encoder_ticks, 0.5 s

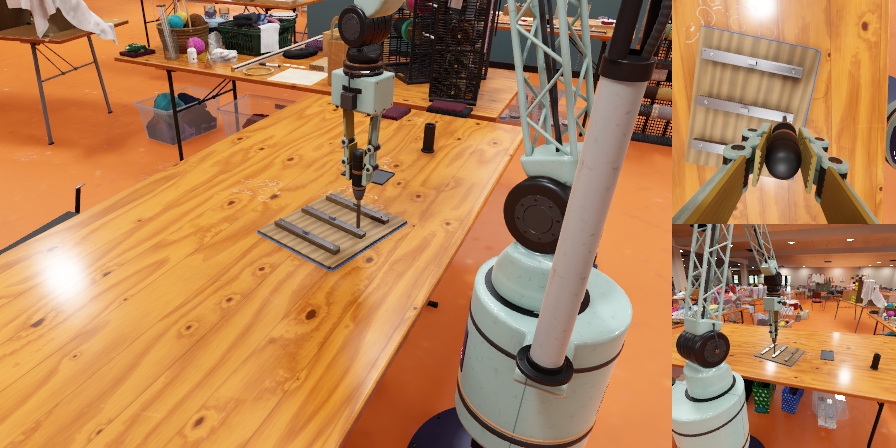R joints 17 12 136 0 32 84, 480 -138 189, 0 0 -100, -98 19 0, 35. Torso joints 5. Base. Camera -7 943 728, 39 -77 -50, -89 -46 1
2242,2186,3590,2046,2417,3009,35,5,0,0,2048

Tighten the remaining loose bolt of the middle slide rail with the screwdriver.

2242,2190,3593,2044,2409,3010,0,5,0,0,2048
